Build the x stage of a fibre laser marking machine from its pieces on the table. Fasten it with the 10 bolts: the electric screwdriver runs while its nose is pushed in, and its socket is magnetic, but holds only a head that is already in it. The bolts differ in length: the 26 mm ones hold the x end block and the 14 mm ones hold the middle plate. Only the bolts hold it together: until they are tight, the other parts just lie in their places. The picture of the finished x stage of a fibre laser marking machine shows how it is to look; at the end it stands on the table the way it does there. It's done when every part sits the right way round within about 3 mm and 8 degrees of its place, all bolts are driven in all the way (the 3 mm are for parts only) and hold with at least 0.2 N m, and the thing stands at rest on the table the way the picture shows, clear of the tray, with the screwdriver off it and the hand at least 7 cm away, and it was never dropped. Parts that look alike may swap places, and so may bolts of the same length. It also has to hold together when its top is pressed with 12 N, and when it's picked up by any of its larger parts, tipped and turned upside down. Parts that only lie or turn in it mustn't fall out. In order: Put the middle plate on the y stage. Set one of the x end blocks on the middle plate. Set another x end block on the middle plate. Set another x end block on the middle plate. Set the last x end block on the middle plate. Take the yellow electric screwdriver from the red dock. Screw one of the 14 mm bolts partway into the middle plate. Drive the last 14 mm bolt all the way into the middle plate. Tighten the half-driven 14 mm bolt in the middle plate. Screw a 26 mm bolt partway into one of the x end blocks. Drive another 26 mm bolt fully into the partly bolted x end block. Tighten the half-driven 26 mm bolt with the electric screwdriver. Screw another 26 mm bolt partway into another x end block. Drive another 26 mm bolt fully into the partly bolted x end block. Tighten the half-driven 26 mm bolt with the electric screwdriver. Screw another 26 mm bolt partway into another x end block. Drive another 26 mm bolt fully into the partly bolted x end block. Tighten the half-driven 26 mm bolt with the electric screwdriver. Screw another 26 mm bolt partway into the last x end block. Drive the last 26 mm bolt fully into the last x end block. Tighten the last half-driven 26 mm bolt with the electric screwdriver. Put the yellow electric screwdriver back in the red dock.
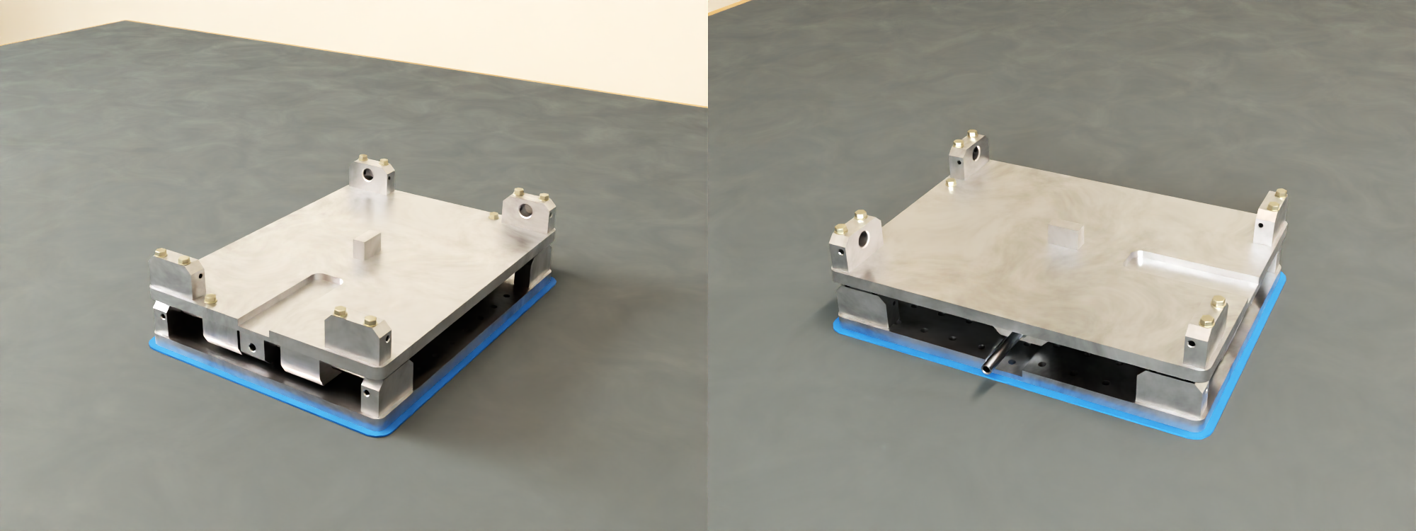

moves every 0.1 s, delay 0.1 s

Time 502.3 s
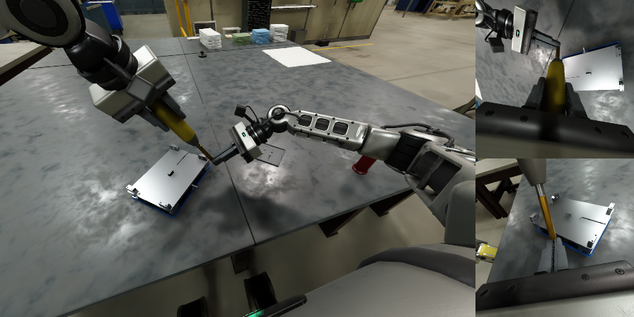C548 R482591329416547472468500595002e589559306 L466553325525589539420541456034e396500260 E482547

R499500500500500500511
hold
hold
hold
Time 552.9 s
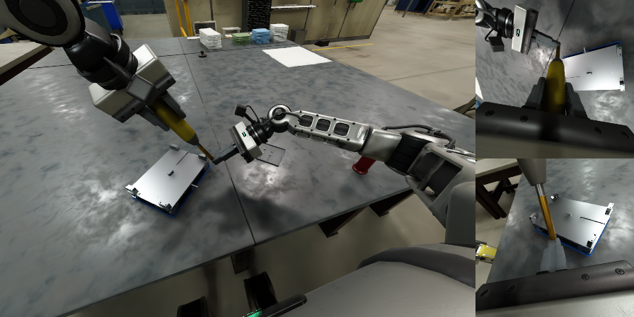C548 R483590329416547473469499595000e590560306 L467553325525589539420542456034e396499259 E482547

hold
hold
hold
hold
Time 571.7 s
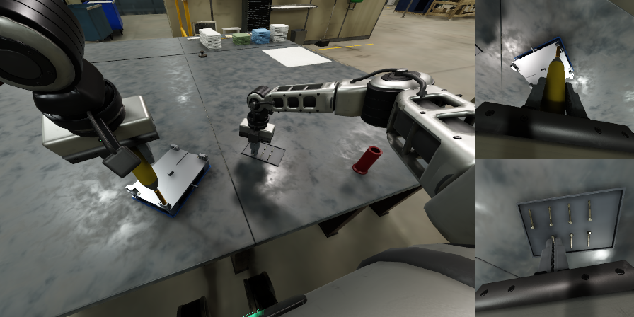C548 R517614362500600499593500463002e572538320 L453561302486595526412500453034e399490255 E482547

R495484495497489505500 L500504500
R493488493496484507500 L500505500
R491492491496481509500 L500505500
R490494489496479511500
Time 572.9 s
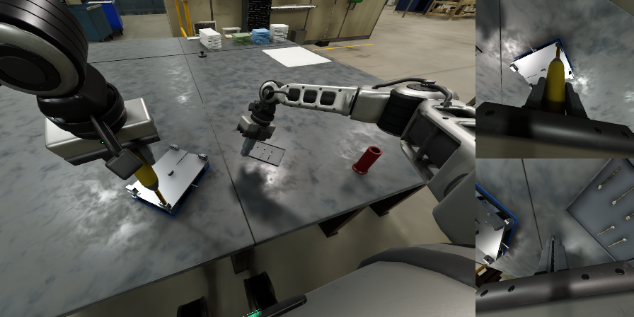C548 R505604349461589478576545547002e582543316 L453562302486595526412500453034e399490255 E482547

R489494489506479518500
R489494489508480518500
R489494489509481518500
R489494488510482518500
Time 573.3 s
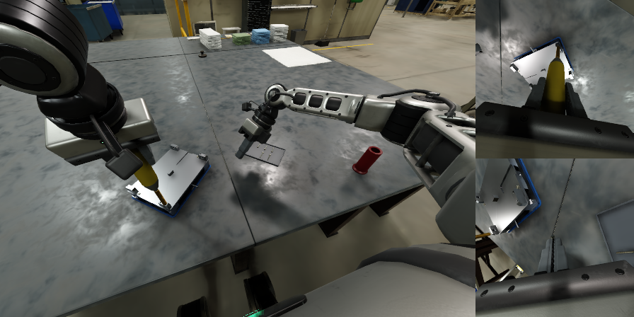C548 R500601344446580473544554572002e585548313 L453562302486595526412500453034e399490255 E482547

R489495489511483518500
R489495489512483518500 L500503500
R489494489514484518500
R489494489515485518500 L500504500
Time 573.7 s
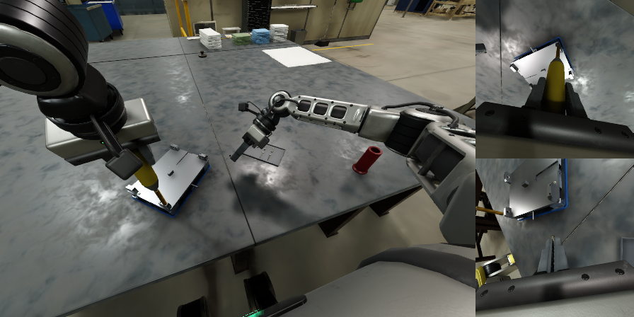C548 R495599339433568470509547588002e588553310 L453562302486595526412500453034e399490255 E482547

R490494489515486518500
R490495490516488518500
R489495490516489517500
R488496491516490516500
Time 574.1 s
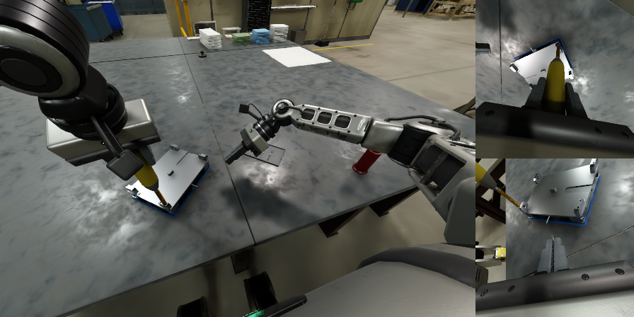C548 R490596334422556471481523595002e590558307 L453562302486595526412500453034e399490255 E482547

R487499491513493513500 L500501500
R487502492510495509500 L500498500
R491502495506497505500 L500498500
hold
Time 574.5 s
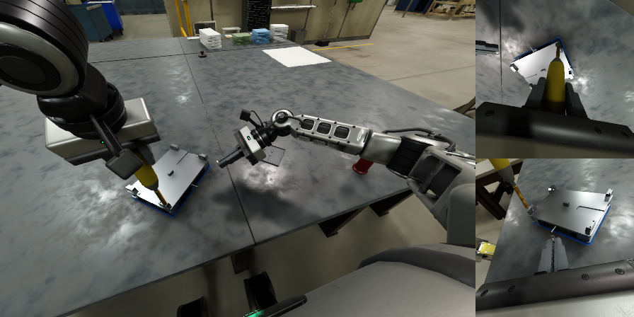C548 R485596330416547472469501595002e590562305 L453561302486595526412500453034e399490255 E482547

R499500500
hold
R500500500
hold
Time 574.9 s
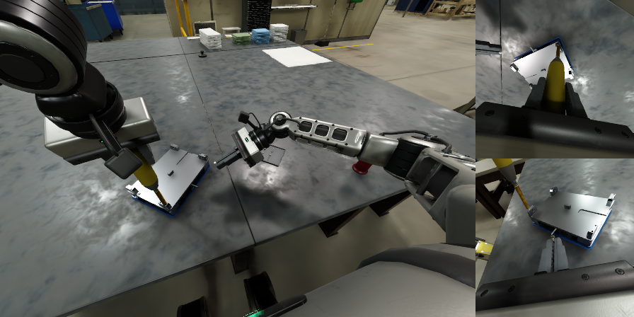C548 R485596330416547472469501595002e590562305 L453562302486595526412500453034e399490255 E482547

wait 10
L500499500
L500496500
L500493500
L500489500
L501487501
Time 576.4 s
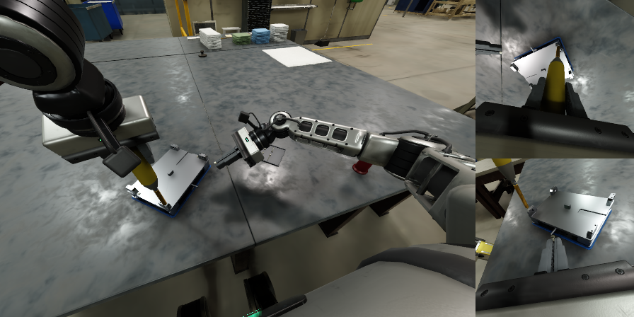C548 R485596330416547472469501595002e590562305 L453560302486596526412500453034e399490254 E482547

L502485504501500498500
L505484508502500495500
L508487515503499492500e498500499
L512492521504499489500
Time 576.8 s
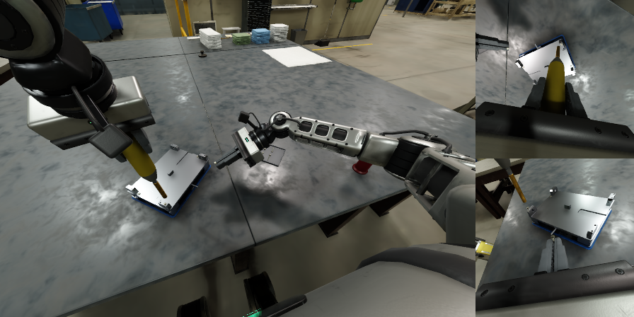C548 R485596330416547472469501595002e590562305 L454554305491596528412506453034e398489253 E482547

L515495526505500487500
L516495528505500486500
L516496527505500485500
L516498526505500486500
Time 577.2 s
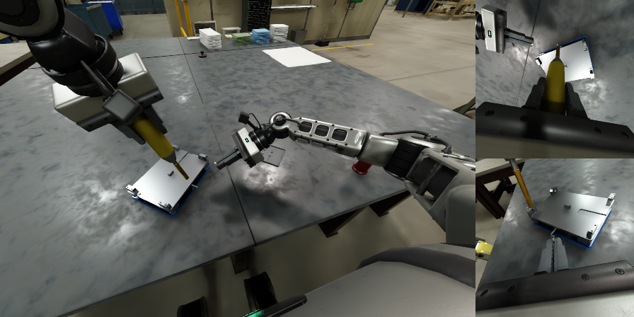C548 R485596330416547472469501595002e590562305 L461552316510594534415526453033e396495256 E482547

L514502523504500489500
L512504518504500491500e501508507
L507502509
hold
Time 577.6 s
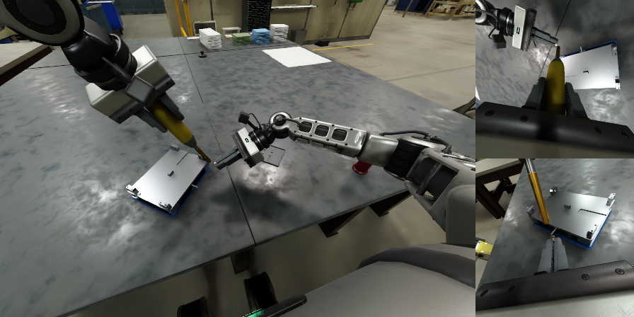C548 R485596330416547472469501595002e590562305 L467553325524589539421542455034e396499259 E482547

hold
hold
L499499499500500499500
hold
L500499500
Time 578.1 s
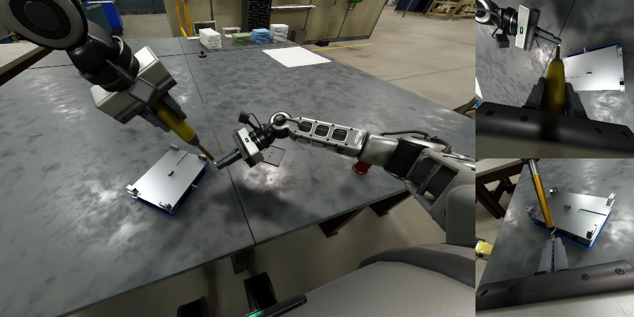C548 R485596330416547472469501595002e590562305 L466553325525588539421542455034e396499259 E482547

hold
hold
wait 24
R500498500500500500507
R499495500
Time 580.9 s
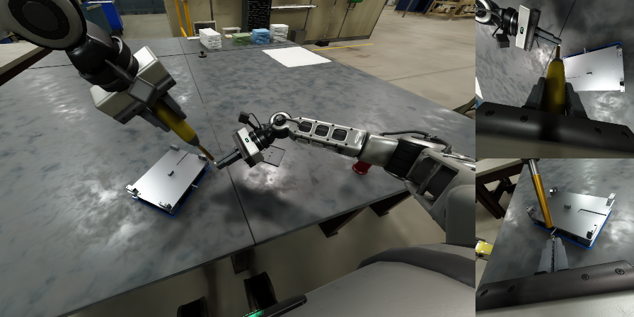C548 R485596330416547472469501595002e590562305 L467553325525588539421542455034e396499259 E482547

R498493500
R497493499
R497493499
R498494499
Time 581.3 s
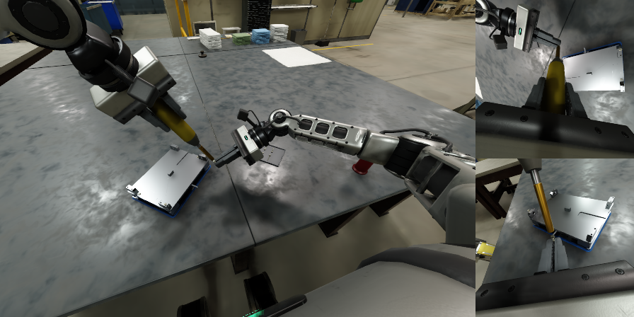C548 R484593330416547472469501595002e589561305 L467553325525588539421542455034e396499259 E482547

R499495499
R499495499
R498495499
R497494499
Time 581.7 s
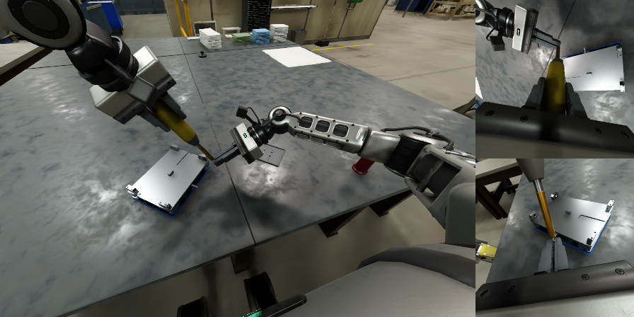C548 R483591330416547472469501595002e589560306 L466553325525589539421542455034e396499259 E482547

R496493499
R495492498
R496492498
R497494499
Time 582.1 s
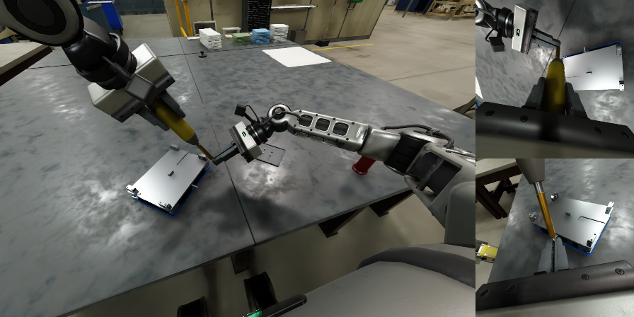C548 R482590330417548472469501595002e589560306 L466553325525589539421542455034e396498259 E482547

hold
R497496499500500501507
R498498499
R501502500
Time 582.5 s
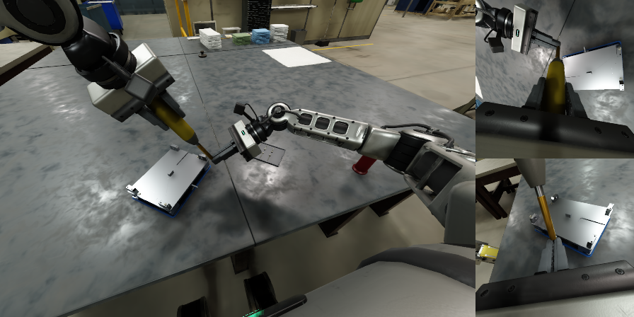C548 R482589330417548473469501595002e589560306 L466552325525589539421542455034e396498259 E482547

R501503500
hold
R500500499
hold
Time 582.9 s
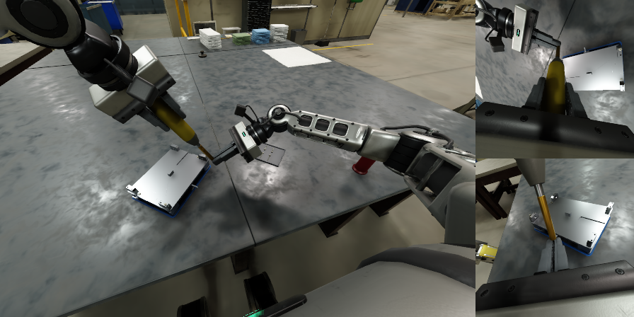C548 R483591330416548472469501595002e589560306 L466553325525588539421542455034e396499259 E482547

hold
hold
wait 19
R499500500500500501514
R499500500500500501511
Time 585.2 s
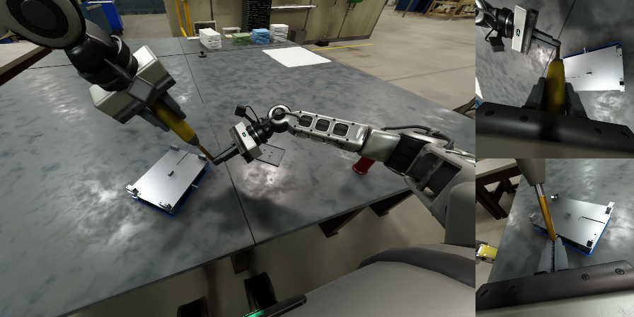C548 R482590330416547472469500595016e589560306 L467553325525589539421542455034e396499259 E482547

hold
R501502500
R502502500 L499498498500500501500
R507501502 L490497488498500507500
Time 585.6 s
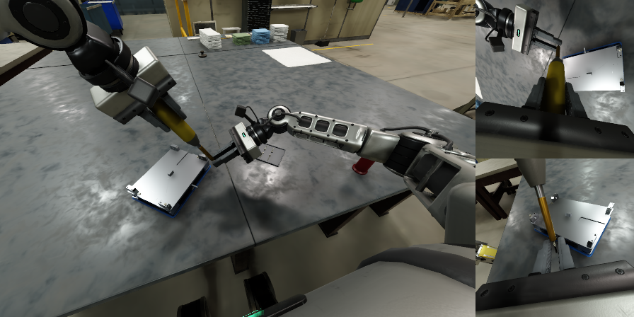C548 R483591330416547472469500595013e589561306 L466553325524589539421541455034e396499259 E482547

R511498503 L480496477496500513500
R513497504 L475495471495500516500
R513498504499500499500 L475495471494500516500
R513501506493503493500 L476496473495500515500e502485488
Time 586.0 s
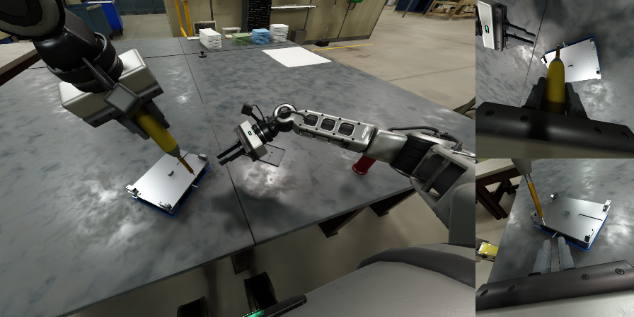C548 R488590331416547472469501595013e592560304 L457552314504595532414520453034e396493254 E482547

R512504508485508486500 L478498475495500514500
R512506508482511482500 L482502480496500511500
R512507508483512481500 L487505487497500508500
R512507509484513481500 L493504493
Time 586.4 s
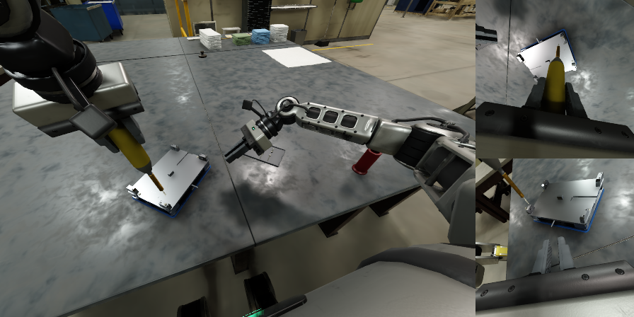C548 R493593335425560471487530595013e592554307 L449553305488596527412502453034e396490251 E482547

R511507509484514481500 L499501497500500502500
R511507509485516481500
R512507508487517481500e497485507 L500499500
R513506509488518482500
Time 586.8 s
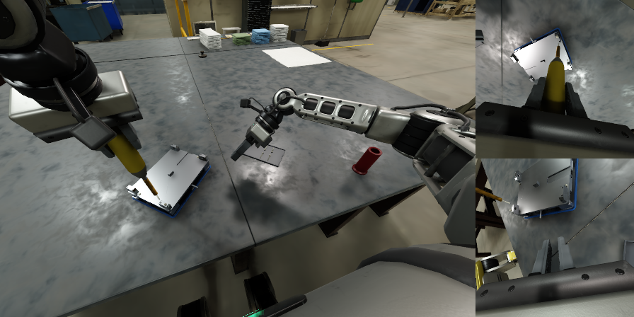C548 R498596338437573472520550585013e590549310 L448554305486595527412500453034e396490251 E482547

R513506509489519482503
R512506509490519482500
R512506509491520482495
R512506509492521483500
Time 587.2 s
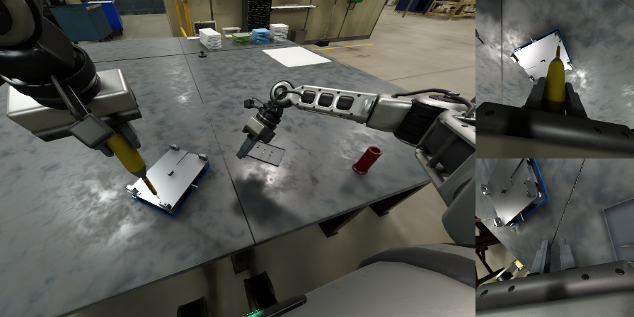C548 R504598343451584476556551565014e588544312 L448553305486595527412501453034e396490251 E482547

R512506509493522484500
R512505509494523484500
R512505509495523484500
R512505509496523485500
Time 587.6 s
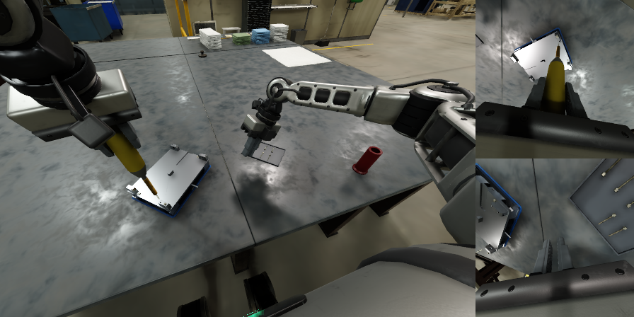C548 R509601347466592482585539536011e586541314 L448553305486595527412501453034e396490251 E482547

R513505509497524485500
R513505510499525486500
R512505510500525487500
R512505510501525487500
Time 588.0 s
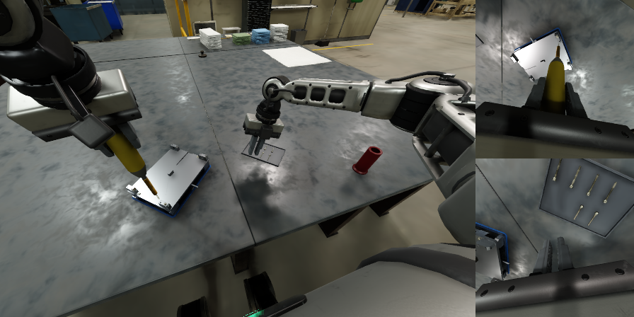C548 R515603351481598489598520500011e584538316 L448553305486595527412501453034e396490251 E482547

R513505509501525488500
R512506508502524489500
R511506508503522490500e494495503
R508509507503518492500
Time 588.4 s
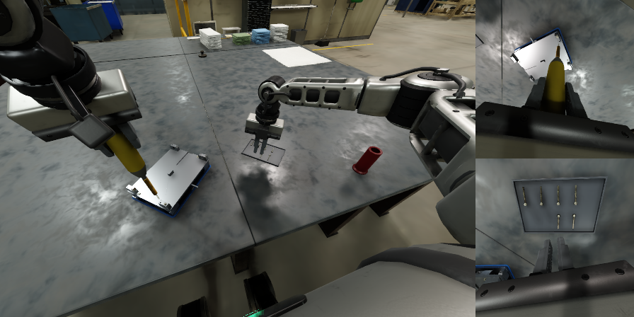C548 R520606355495600497594503466011e581537317 L448554305486595527412501453034e396490251 E482547

R506512505503513495500
R504509503502507497500
R501503501
hold
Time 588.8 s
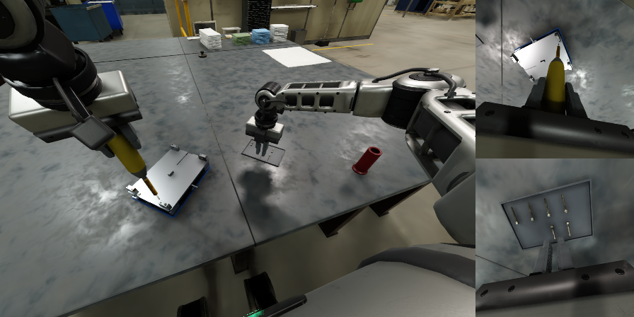C548 R522609356500600500589500454011e580538317 L448554305486595527412501453034e396490251 E482547

hold
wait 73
R501501500
R502504503500501500500 L501501497
R504508505500502500500 L502504495
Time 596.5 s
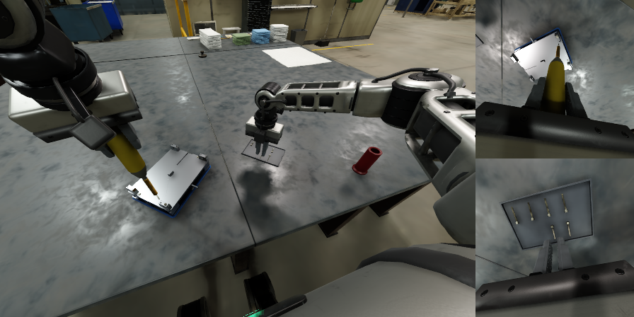C548 R522610356500600500589500454011e580538317 L448554304486595527412501453034e396490251 E482547

R503509505500502500500 L501504497
R502508504 L500503499
R501506502500501501500 L500502500
R501505501 L500502499
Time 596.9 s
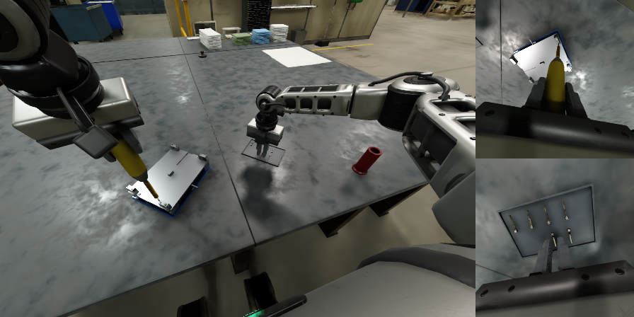C548 R523613358500600500588500452011e579540317 L449556303486595527412501453034e396490251 E482547

R500504501
R500504500 L500501500
L500501500
L501501500
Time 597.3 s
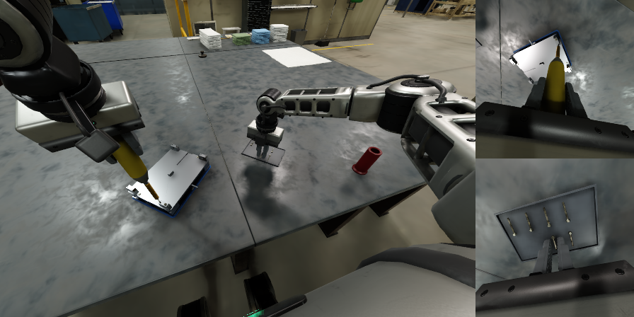C548 R523615359499600500587501451011e579540317 L449557303486595527412501453034e396491252 E482547

hold
hold
R500502500500500499489
hold
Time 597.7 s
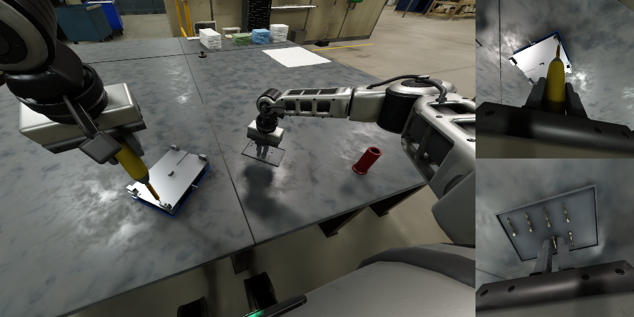C548 R523615359500600500587500451009e579540317 L449557303486595527412501453034e396491252 E482547

hold
hold
hold
hold
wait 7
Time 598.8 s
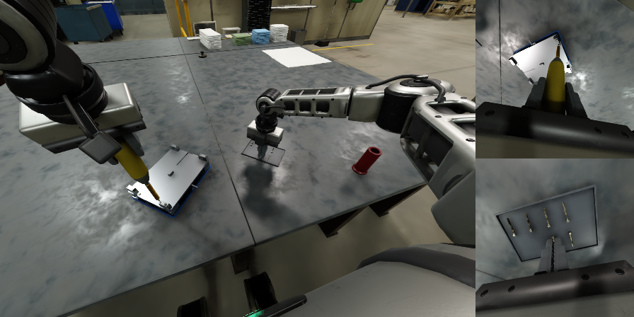C548 R523615359500600500587500451002e579540318 L449557303486595527412501453034e396491252 E482547

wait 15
L500500500
L500503500
L500506500
L500506500
L500505500
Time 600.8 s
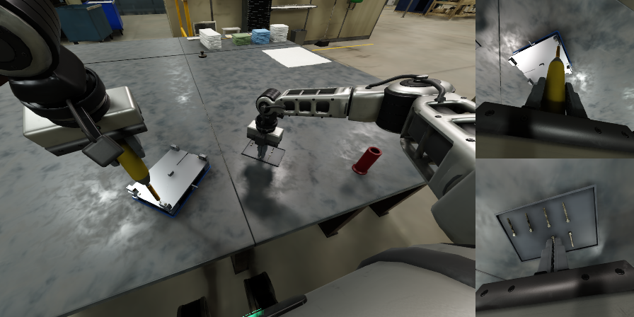C548 R523615359500600500587500451002e579540318 L449559303486595527412501453034e396492252 E482547

L500504500
L500503500e502499500
L500502500
L500501500
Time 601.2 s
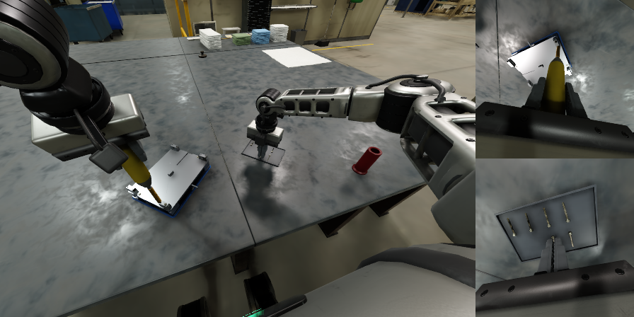C548 R523615359500600500587500451002e579540318 L449561303486595527412501453034e396492253 E482547

hold
hold
L500500500499500500500
hold
